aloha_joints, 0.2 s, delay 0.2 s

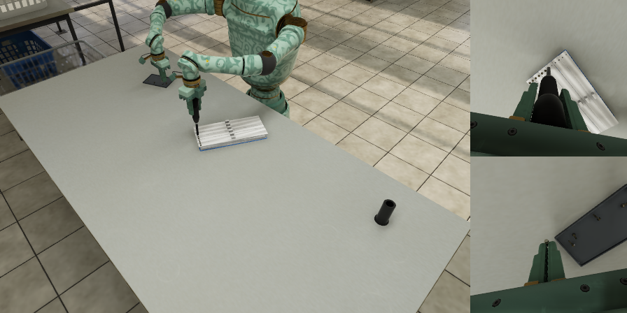R joints 98 48 -95 98 -123 100 21, 523 -246 64, -5 2 -100, -2 -100 -1, 2. L joints 101 23 -78 60 124 -122 -2, 650 194 165, 1 0 -100, -99 -17 -1, 34. Torso joints 224. Base. Camera 1275 1115 965, -48 -53 -70, -73 68 -1
[1.758, 0.400, -1.354, 1.040, 2.162, -2.126, -0.042, 0.31, 1.707, 0.831, -1.657, 1.717, -2.146, 1.742, 0.374, 0.02, 0.224, 0.000, 0.000, 0.000]

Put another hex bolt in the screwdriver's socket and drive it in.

[1.750, 0.398, -1.353, 1.036, 2.152, -2.118, -0.051, 0.22, 1.739, 0.771, -1.693, 1.745, -2.138, 1.637, -0.070, 0.00, 0.223, 0.000, 0.000, 0.000]
